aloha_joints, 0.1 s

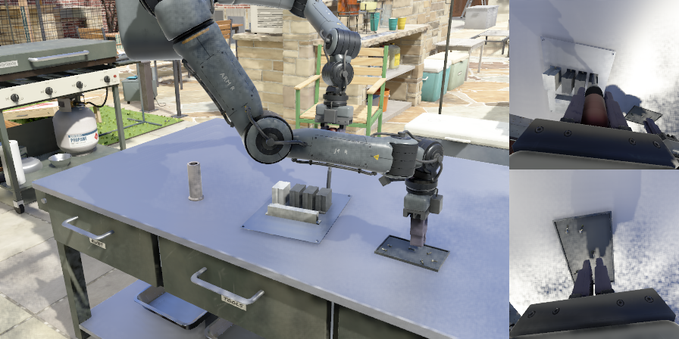R joints 26 2 -9 59 -25 -81 65, 564 -188 37, 4 -3 -100, 54 84 0, 10. L joints 82 30 -110 105 -62 -7 48, 397 99 168, -7 -13 -99, 91 -42 -1, 34. Torso joints 527. Base. Camera 212 -1180 601, -2 93 -36, 100 1 -3
[1.435, 0.523, -1.920, 1.836, -1.087, -0.119, 0.840, 0.36, 0.445, 0.036, -0.161, 1.028, -0.444, -1.413, 1.142, 0.11, 0.527, 0.000, 0.000, 0.000]

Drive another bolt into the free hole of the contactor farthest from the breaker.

[1.437, 0.515, -1.922, 1.838, -1.094, -0.128, 0.851, 0.11, 0.446, 0.036, -0.161, 1.028, -0.444, -1.412, 1.141, 0.11, 0.528, 0.000, 0.000, 0.000]
